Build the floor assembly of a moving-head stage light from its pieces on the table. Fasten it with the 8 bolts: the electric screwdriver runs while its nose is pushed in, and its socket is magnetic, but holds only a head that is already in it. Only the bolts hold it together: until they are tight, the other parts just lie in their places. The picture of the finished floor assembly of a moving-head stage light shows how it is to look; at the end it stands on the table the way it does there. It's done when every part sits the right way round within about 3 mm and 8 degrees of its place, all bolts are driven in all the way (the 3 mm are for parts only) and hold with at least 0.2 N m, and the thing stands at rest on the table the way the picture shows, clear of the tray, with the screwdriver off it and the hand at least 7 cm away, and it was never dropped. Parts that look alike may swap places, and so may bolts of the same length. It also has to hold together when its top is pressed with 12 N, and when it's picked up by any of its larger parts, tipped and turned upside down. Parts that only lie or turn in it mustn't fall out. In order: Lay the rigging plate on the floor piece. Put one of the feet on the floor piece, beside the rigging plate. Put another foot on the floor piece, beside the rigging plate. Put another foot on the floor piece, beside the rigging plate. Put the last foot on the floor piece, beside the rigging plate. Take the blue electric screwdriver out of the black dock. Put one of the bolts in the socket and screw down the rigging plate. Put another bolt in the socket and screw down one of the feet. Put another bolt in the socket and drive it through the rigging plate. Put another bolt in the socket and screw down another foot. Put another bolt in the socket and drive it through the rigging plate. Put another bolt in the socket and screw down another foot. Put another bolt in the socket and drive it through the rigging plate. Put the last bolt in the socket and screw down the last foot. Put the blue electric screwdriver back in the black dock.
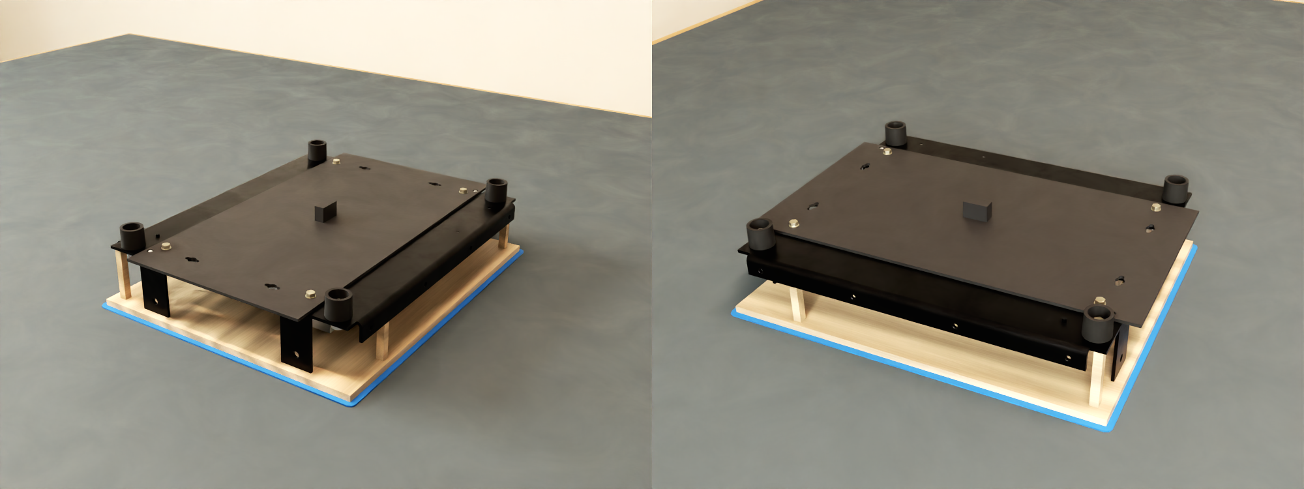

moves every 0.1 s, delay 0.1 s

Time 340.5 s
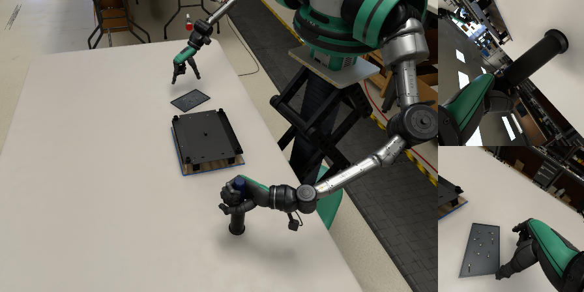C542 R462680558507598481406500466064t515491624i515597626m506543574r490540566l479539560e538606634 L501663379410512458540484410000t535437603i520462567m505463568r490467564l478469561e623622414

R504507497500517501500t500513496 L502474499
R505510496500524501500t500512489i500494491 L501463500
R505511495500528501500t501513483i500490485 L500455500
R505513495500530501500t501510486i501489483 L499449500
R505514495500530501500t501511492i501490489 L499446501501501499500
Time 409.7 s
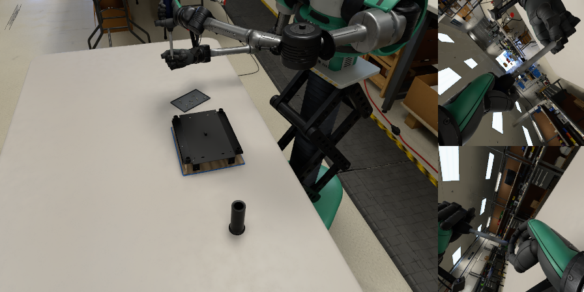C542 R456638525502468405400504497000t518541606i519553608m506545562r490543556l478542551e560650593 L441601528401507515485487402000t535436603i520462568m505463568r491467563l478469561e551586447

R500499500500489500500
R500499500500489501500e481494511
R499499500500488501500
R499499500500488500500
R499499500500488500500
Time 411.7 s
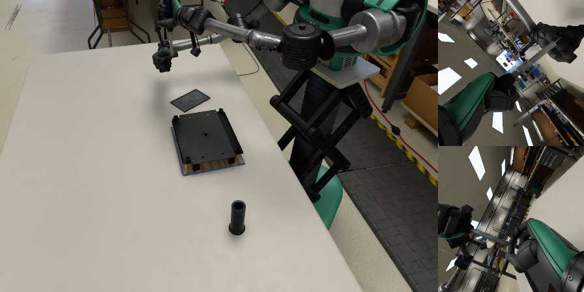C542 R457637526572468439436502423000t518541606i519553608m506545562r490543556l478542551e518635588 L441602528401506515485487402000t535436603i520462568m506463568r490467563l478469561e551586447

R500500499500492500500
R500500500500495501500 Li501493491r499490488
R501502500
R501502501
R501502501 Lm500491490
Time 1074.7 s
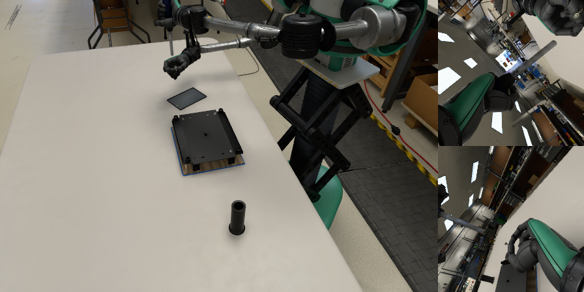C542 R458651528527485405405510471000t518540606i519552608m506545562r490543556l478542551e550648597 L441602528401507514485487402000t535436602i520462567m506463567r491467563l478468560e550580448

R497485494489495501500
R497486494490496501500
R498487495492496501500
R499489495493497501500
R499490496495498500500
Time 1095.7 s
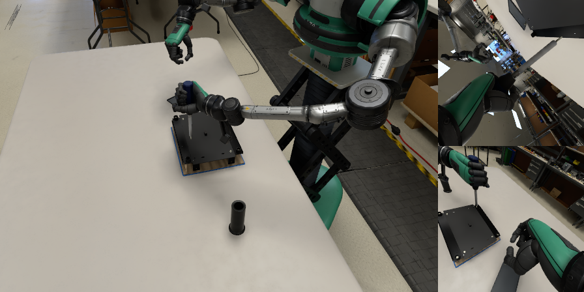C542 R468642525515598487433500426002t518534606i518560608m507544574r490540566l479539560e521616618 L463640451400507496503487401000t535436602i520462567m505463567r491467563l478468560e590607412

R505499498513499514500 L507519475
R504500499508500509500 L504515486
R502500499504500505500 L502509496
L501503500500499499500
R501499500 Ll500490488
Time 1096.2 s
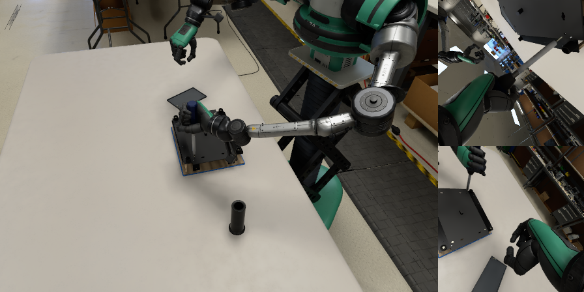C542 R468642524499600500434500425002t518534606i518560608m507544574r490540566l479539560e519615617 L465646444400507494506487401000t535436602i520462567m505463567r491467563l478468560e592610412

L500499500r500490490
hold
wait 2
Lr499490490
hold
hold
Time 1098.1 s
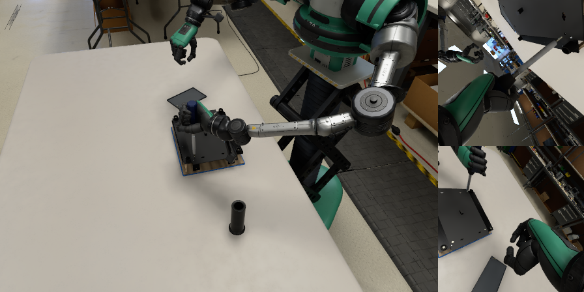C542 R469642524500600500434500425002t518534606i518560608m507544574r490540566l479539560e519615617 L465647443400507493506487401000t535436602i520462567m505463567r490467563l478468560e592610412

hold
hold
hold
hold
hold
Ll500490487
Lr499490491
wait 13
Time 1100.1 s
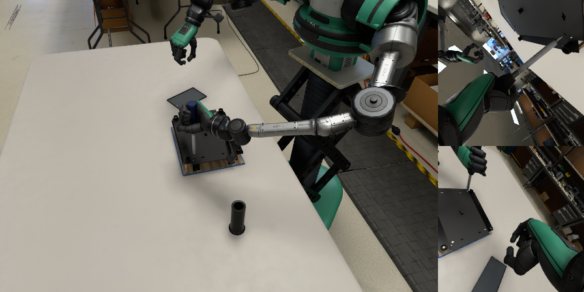C542 R469642524500600500434500425002t518534606i518560608m507544574r490540566l479539560e519615617 L465647443400507493506487401000t535436602i520462567m505463567r491467563l478468560e592610412

hold
hold
hold
Lr500490490
Li501493492
hold
Lr499490490
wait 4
Ll499491486
hold
Lr498490490
L501500500
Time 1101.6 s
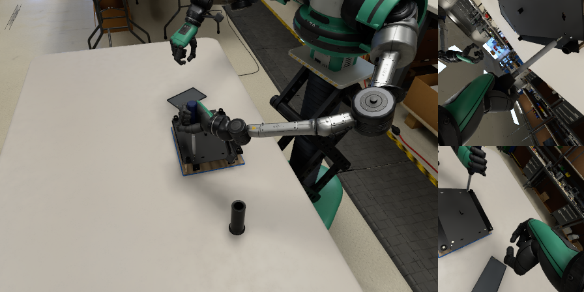C542 R469642524500600500434500425002t518534606i518560608m507544574r490540566l479539560e519615617 L465647443400507493506487401000t535436602i520462567m505463567r491467562l478469559e592610412

L501501500
L501502500l500490487
L501502500
L501502500
hold
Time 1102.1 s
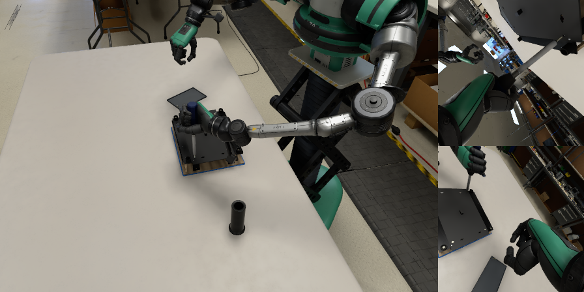C542 R469642524500600500434500425002t518534606i518560608m507544574r490540566l479539560e519615617 L465648443400507493506487401000t535436602i520462567m505463567r490467562l478468559e593611412

L500501501
L499502501
L499502501
L499501501r499489491
L499500501
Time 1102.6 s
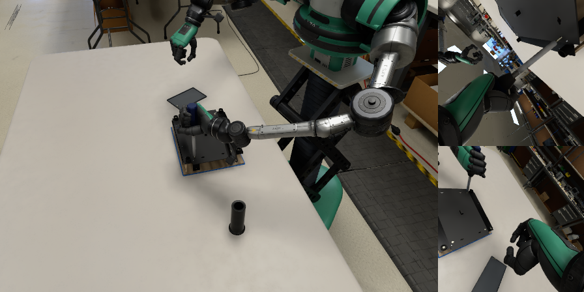C542 R469642524500600500434500425002t518534606i518560608m507544574r490540566l479539560e519615617 L465649444400507493506487401000t535436602i520462567m505463567r490467562l478468560e592612413

L499499501
L499499500
L499499499
L501499499
L503499500
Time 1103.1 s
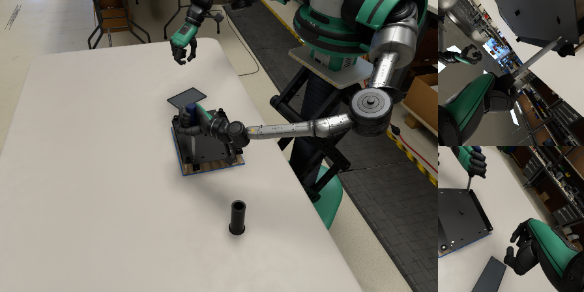C542 R469642524500600500434500425002t518534606i518560608m507544574r490540566l479539560e519615617 L464649443400507493506487401000t535436602i520462567m505463567r491467563l478468560e592612413

L503499501
L501499503
L499499503500500500500
L498499501
L498499499
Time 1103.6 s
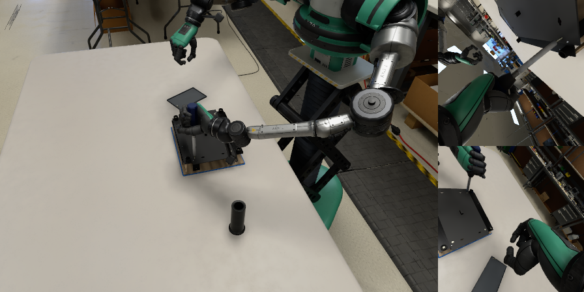C542 R469642524500600500434500425002t518534606i518560608m507544574r490540566l479539560e519615617 L465649444400507493506487401000t535436602i520462567m505463567r491467563l478468560e592612413

L500500499
hold
hold
hold
hold
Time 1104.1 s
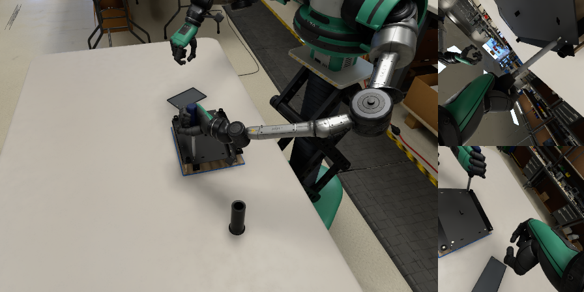C542 R469642524500600500434500425002t518534606i518560608m507544574r490540566l479539560e519615617 L465649444400507493506487401000t535436602i520462567m505463567r491467562l478468560e592612413

Lr499490490
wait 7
L500503500
L500507500
L500509501
L500509500i500493492
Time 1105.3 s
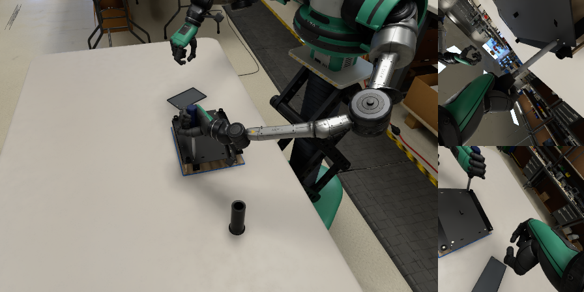C542 R469642525500600500434500425002t518534606i518560608m507544574r490540566l479539560e519615617 L465651444400507493506487401000t535436602i520462567m505463567r491467562l478468560e591613414

L500509500
L500508500
L501508500
hold
Li501493492
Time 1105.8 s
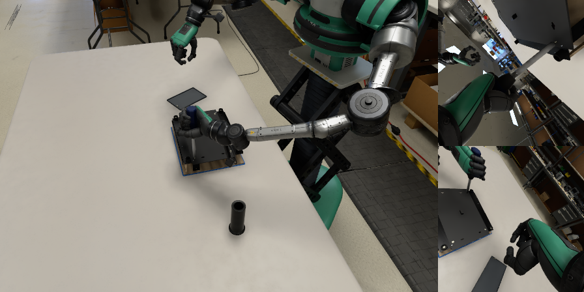C542 R469642525500600500434500425002t518534606i518560608m507544574r490540566l479539560e519615617 L464652444401508494505487401000t535436602i520462567m505463567r491467562l478468559e591613414

Ll500490488
Lr499489491
hold
hold
L501507500
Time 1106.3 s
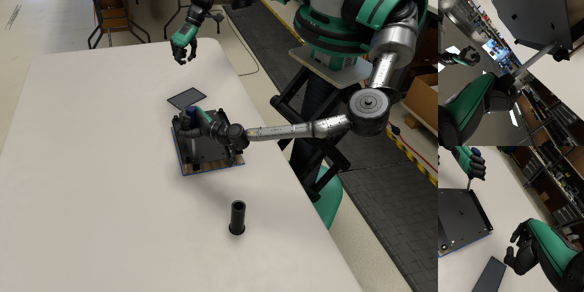C542 R469642525500600500434500425002t518534606i518560608m507544574r490540566l479539560e519615617 L464652444401508494505487401000t535436602i520462567m505463567r491467563l478468560e591613414

hold
L501507500
L501508500
hold
hold
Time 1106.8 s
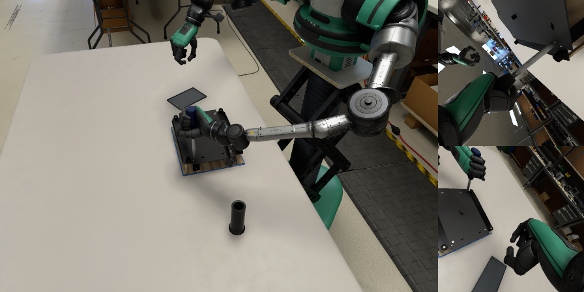C542 R469642525500600500434500425002t518534606i518560608m507544574r490540566l479539560e519615617 L464652444401508494505487401000t535436602i520462567m505463567r491467563l478468560e591613414

hold
hold
hold
Ll500490487
hold
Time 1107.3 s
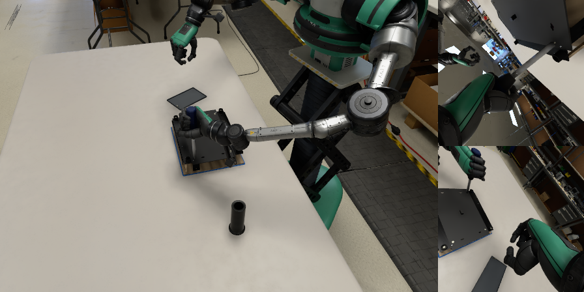C542 R469642525500600500434500425002t518534606i518560608m507544574r490540566l479539560e519615617 L464652444401508494505487401000t535436602i520462567m505463567r491467563l478468560e591613414

Lr499490490
L501508500
hold
Li501493493
Ll499491487
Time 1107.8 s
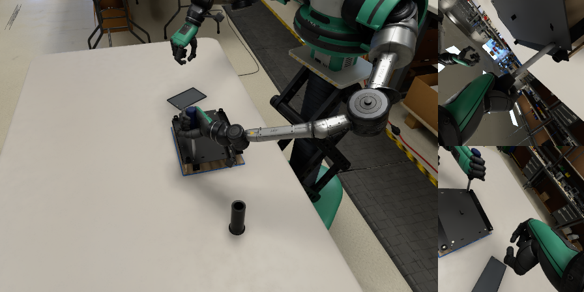C542 R469642525500600500434500425002t518534606i518560608m507544574r490540566l479539560e519615617 L464652444401508494505487401000t535436602i520462567m505463567r491467563l478468560e591613414

hold
hold
hold
hold
hold
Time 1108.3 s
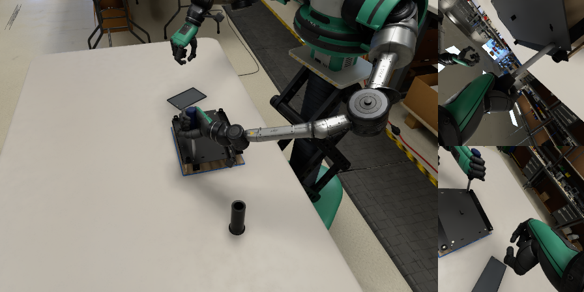C542 R469642525500600500434500425002t518534606i518560608m507544574r490540566l479539560e519615617 L464653444401509494505487401000t535436602i520462567m505463567r491467563l477468560e591613414

L501508500
hold
hold
Ll500490487
hold
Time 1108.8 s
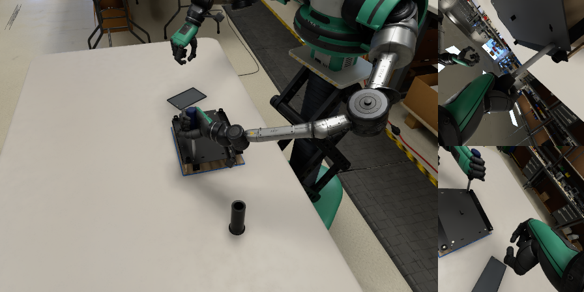C542 R469642525500600500434500425002t518534606i518560608m507544574r490540566l479539560e519615617 L464653444401509494505487401000t535436602i520462567m505463567r491467563l477468560e591613414

hold
L501508500
hold
hold
Li501493492
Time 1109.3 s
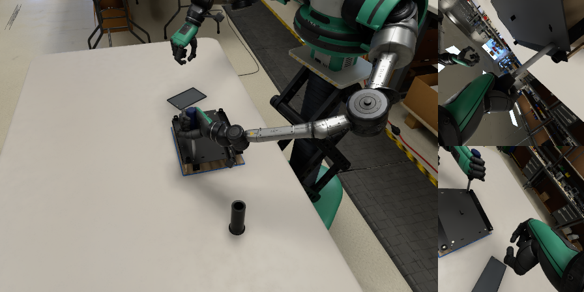C542 R469642525500600500434500425002t518534606i518560608m507544574r490540566l479539560e519615617 L464653444401509494505487401000t535436602i520462567m505463567r491467563l478468560e591613414

Lm501491492
hold
L501508500l500490486
hold
hold
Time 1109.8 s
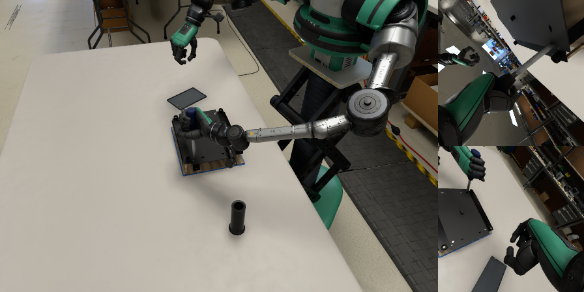C542 R469642525500600500434500425002t518534606i518560608m507544574r490540566l479539560e519615617 L464653444401509494505487401000t535436602i520462567m506463567r491467562l478468560e591613414

Lm500491492
hold
Lm499490492
Lr499489491
Ll500490487
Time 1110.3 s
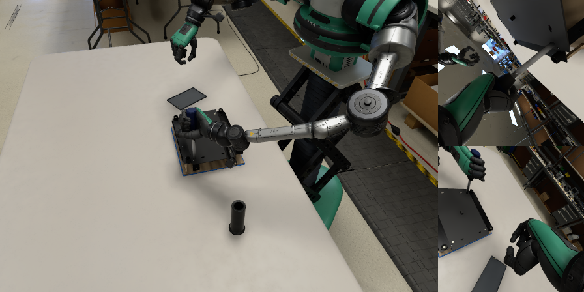C542 R469642525500600500434500425002t518534606i518560608m507544574r490540566l479539560e519615617 L464653444401509493505487401000t535436602i520462567m506463567r491467562l478469559e591613414

Le513540520
hold
hold
Lr499489491
hold
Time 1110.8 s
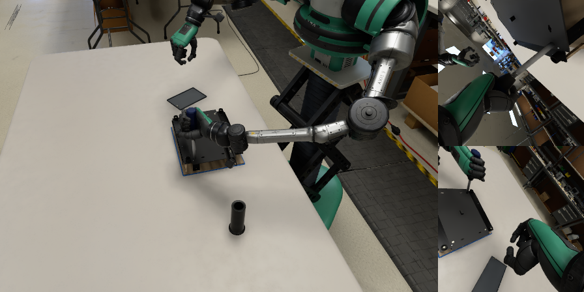C542 R469642525500600500434500425002t518534606i518560608m507544574r490540566l479539560e519615617 L464653444401509494505487401000t535436602i520462567m505463567r491467562l478468559e593621418

Ll500490487
hold
L501506500
L501504500
L501501500
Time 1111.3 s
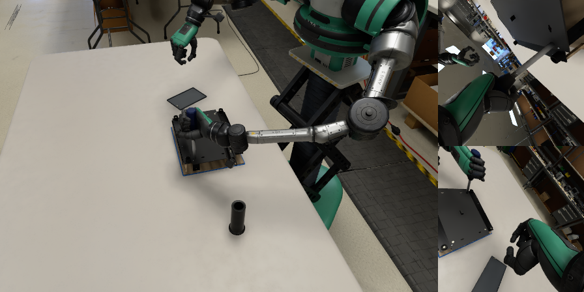C542 R469642525500600500434500425002t518534606i518560608m507544574r490540566l479539560e519615617 L464653444401509493505487401000t535436602i520462567m505463567r491467563l478468559e594622418

L501497501
L501494501
L501491501l499490488
L500486501
L500485500
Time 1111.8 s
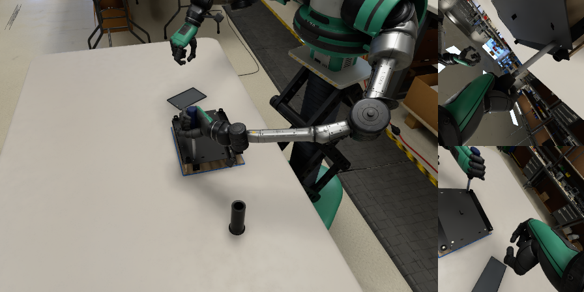C542 R468642524500600500434500425002t518534606i518560608m507544574r490540566l479539560e519615617 L464649444400507493506487401000t535436602i520462567m505463567r491467563l478468560e595620417

L501488500
L500491500r498490491
hold
L500497500
hold
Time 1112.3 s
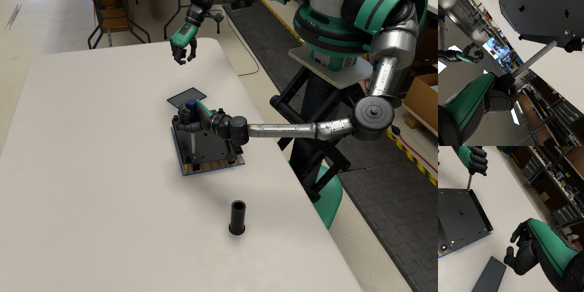C542 R469642524500600500434500425002t518534606i518560608m507544574r490540566l479539560e519615617 L464646444400507493506487401000t535436602i520462567m505463567r490467563l478468560e595619416

hold
hold
L500500500
hold
hold
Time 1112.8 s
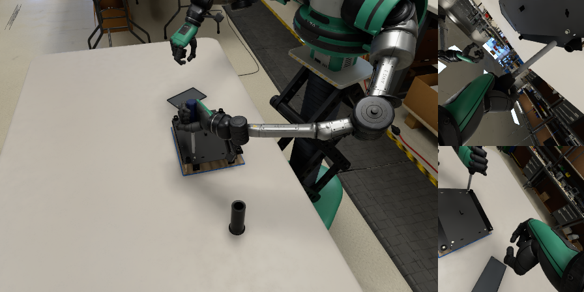C542 R469642524500600500434500425002t518534606i518560608m507544574r490540566l479539560e519615617 L464646444400507493506487401000t535436602i520462567m506463567r490467563l478468560e595619416

Ll500491487
Lr499490491
hold
hold
Lm500491492
hold
hold
hold
hold
hold
Lr499490490
hold
hold
hold
hold
Li500493492
hold
hold
hold
Ll500491486
hold
hold
Lm500491491
hold
hold
hold
Li501493492
hold
Lr500489491
hold
Ll500490487
hold
Lr499490491
hold
Lr498490491
hold
hold
Lm499491492
hold
hold
Ll499490487
hold
hold
hold
hold
hold
Lm500491492
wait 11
Lm500491492r499490490
hold
hold
hold
hold
hold
hold
hold
hold
hold
Ll500490488
hold
hold
hold
hold
Lr499489491
hold
hold
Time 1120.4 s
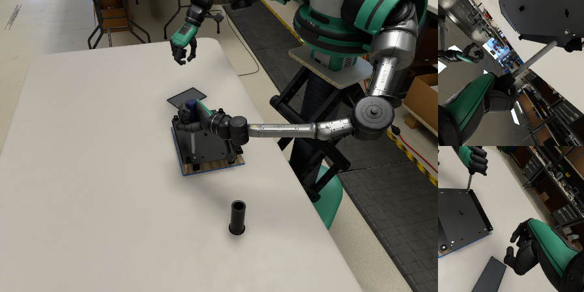C542 R469642524500600500434500425002t518534606i518560608m507544574r490540566l479539560e519615617 L464646444400507493506487401000t535436602i520462567m506463567r491467563l478468560e595619416

hold
hold
hold
hold
Lm500491491
Lr499490490l499491487
hold
hold
hold
hold
hold
hold
hold
hold
hold
hold
Ll500490487
hold
hold
hold
hold
hold
Lr498490490
hold
hold
hold
hold
hold
hold
Ll500491486
Lm499491492r499490491
hold
hold
hold
hold
hold
hold
hold
hold
Lm500491492
hold
Lr499490491
hold
hold
Ll499490487
hold
hold
hold
hold
hold
hold
Ll500490487
Lr500490491
hold
Lm500491491
hold
hold
hold
Lr499490491
hold
Lr498490490
hold
hold
hold
hold
hold
hold
hold
Lm500491492
hold
hold
Lr499489491
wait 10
Ll499490487
hold
hold
hold
hold
Lr499490490
hold
hold
hold
hold
Lm499491492
hold
hold
hold
hold
hold
hold
hold
hold
hold
Lm500491492
hold
hold
Lr498490491
hold
hold
hold
hold
hold
Li501494492
Ll500490488
Lr499489491
hold
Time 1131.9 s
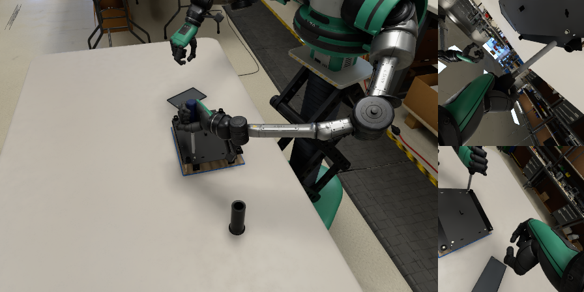C542 R469642524500600500434500425002t518534606i518560608m507544574r490540566l479539560e519615617 L464646444400507493506487401000t535436602i520462567m505463567r490467563l478468560e595619416

hold
hold
hold
Lr499490490
Lm500491491
hold
hold
hold
Ll499491487
Li501493492
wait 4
Ll500490487
R500501501t500502501i500498500
R498505502500499500500t500502500i500497499r500500499
R496510503500498500500t500504498i501495498m500500497r500500497l500500498
R492519504500496500500t500505497i501495497 Li500493492
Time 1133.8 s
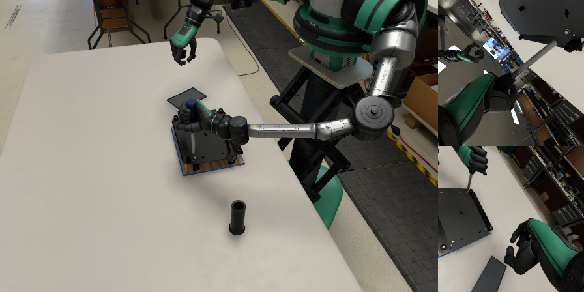C542 R468644525500600500435500424000t518536606i519557607m507543573r490540565l479539559e520615618 L465646444400507493506487401000t535436602i520462567m506463567r491467563l478468560e595619416

R487528506500495500500t499500500i500501500m500500501r500500501l500500501
R482538508500493500500i499503502
R479545510500492501500
R479548511500491501500t500498501
R480550512500491500500
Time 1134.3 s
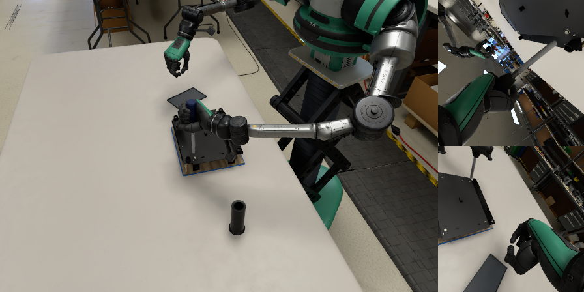C542 R460662529500600501444501417000t517536606i518558608m507543574r490540566l479539560e522619617 L464646444400507493506487401000t535436602i520462567m505463567r491467563l478468560e595619416

R480550511500492500500
R480548510500493501500
R483543509500495501500
R487537508500496501500
R493526505
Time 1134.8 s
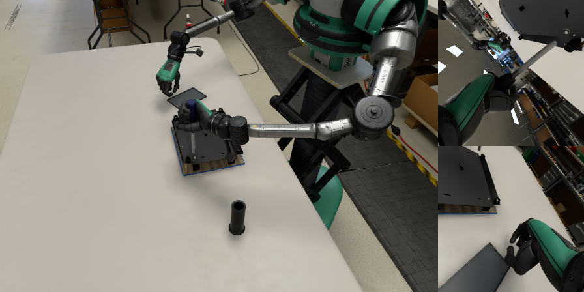C542 R450686534500600501455501411000t517536606i518558608m507543574r490540566l479539560e521626609 L464646444400507493506487401000t535436602i520462567m505463567r491467563l478468560e595619416

R498517501
R500508500 Li501493492l500491486
hold
hold
hold
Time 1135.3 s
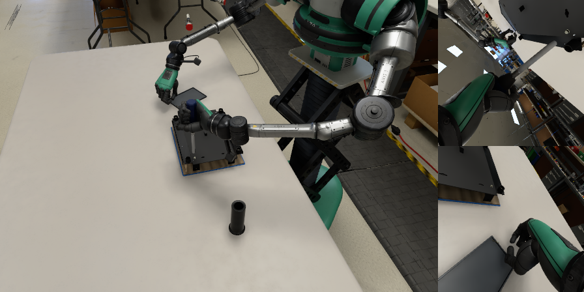C542 R449693534500600501456501410000t517536606i518558608m507543574r490540566l479539560e522628607 L464646444400507493506487401000t535436602i520462567m506463567r491467562l478468559e595619416

hold
hold
hold
hold
Lm500490492
hold
hold
hold
hold
hold
hold
hold
Ll499490487
hold
hold
hold
hold
hold
hold
hold
Ll500490487
Lm499491491
hold
hold
hold
hold
hold
hold
hold
Lm500491492
hold
hold
hold
hold
Lr499489491
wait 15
Lm500491492
hold
hold
Lr499490490l499490488
hold
hold
hold
hold
hold
hold
R503500499500498500500
R507502497500496500500 Ll499491487
R512506495500495500500 Lm500491491
